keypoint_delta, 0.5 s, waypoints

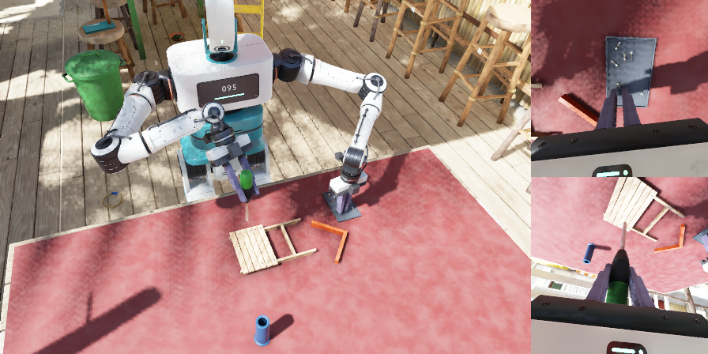R -36 897 796, 40 77 -50, 78 0 62, 35. L 301 1158 960, 0 100 0, 87 0 49, 11. Base. Camera 1186, 1 72 69, 100 -1 0

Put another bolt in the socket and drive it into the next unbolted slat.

R500499501527500521472500477 L506496489500500501500500500 B500500500
